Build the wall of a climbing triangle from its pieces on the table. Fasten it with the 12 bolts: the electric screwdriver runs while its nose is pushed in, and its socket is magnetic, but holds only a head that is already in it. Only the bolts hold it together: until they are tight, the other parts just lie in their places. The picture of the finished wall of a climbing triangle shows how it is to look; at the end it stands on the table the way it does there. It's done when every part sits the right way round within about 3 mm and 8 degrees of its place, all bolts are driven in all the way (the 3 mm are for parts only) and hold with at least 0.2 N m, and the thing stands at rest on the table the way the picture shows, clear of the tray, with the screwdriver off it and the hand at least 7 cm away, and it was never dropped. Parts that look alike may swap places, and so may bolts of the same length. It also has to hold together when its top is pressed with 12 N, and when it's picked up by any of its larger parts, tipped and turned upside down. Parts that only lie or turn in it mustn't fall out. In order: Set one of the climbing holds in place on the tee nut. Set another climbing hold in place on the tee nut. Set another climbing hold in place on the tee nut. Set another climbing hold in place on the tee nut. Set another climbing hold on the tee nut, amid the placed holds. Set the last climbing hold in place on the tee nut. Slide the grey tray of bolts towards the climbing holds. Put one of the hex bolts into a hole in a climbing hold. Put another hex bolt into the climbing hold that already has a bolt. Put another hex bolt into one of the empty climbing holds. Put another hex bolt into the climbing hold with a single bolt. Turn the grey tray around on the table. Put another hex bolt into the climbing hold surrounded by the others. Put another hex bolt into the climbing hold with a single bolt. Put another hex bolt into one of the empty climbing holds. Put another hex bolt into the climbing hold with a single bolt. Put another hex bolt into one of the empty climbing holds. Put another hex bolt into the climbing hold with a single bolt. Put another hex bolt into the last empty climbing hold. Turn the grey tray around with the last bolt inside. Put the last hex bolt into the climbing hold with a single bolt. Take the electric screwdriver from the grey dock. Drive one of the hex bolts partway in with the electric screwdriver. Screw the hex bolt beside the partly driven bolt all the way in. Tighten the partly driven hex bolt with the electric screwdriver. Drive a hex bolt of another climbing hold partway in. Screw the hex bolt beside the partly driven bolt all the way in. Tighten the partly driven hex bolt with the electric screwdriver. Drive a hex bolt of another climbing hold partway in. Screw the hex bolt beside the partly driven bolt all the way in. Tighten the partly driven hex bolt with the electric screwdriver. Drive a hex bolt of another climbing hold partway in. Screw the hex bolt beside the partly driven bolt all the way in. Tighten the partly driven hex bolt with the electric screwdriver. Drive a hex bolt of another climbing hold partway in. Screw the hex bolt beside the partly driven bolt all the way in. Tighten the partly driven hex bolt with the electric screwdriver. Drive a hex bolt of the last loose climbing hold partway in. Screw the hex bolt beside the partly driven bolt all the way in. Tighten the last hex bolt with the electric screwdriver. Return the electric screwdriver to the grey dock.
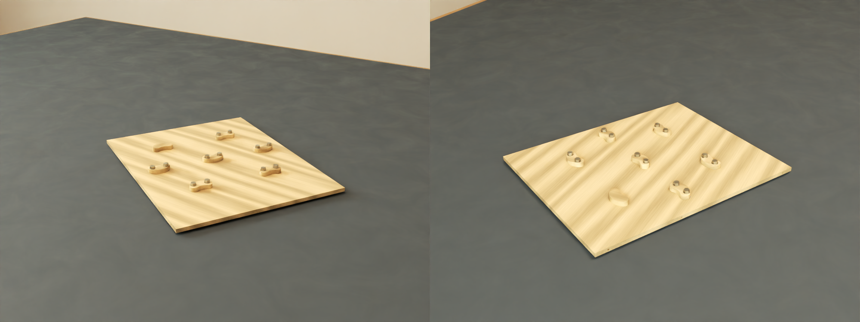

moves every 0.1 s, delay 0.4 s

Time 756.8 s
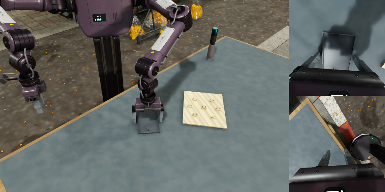C540 R392660422500600500477500597044e347570477 L502696437500600500600500506110e538594494

hold
L500500501499500501460
L500500501499500501490
L500500501500500501490
L500500501500500501490
hold
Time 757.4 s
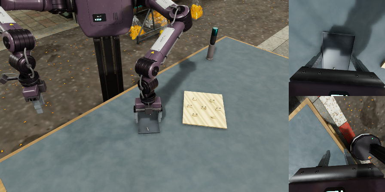C540 R392660422500600500477500597044e347570477 L502695437500600500600500506096e538594494

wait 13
L500497502
L500495502499502501500
L500494501499506501500
L500494501500510500500
L501494501500515500500
L501495500500520500500
L501494500499523500500
